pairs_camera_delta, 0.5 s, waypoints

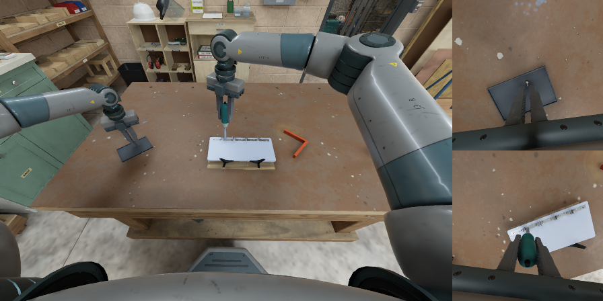R -4 -138 644, -1 65 76, 86 39 -32, 32. L -448 -37 759, 0 64 77, 90 -33 27, 10. Base. Camera 585, 0 -64 -77

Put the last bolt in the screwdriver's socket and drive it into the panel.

R: position x=+0 y=+1 z=+2 rotation rx=+0.1 ry=-0.1 rz=+0.1 grip=-32 | L: position x=+0 y=+5 z=+6 | base forward=+0 left=+0 turn_left=+0.0
